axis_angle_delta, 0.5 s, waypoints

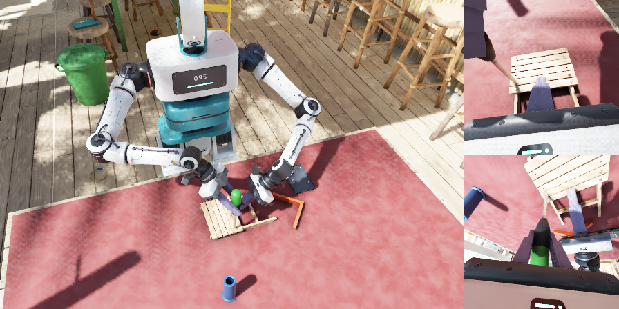R 553 18 167, 37 52 -77, -82 58 0, 35. L 476 28 40, 1 -72 -69, -100 0 -1, 0. Base. Camera 1231 -249 1186, -66 23 -72, 32 95 1

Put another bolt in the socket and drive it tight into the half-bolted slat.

right position: 0.1 -0.1 -0.6; rotation: 0.86 0.51 -0.06 0.2; gripper: 0.0
left position: -0.2 0.3 -1.1; rotation: 0.88 0.44 -0.17 1.2; gripper: 0.4
base: 0.0 0.0 0.0
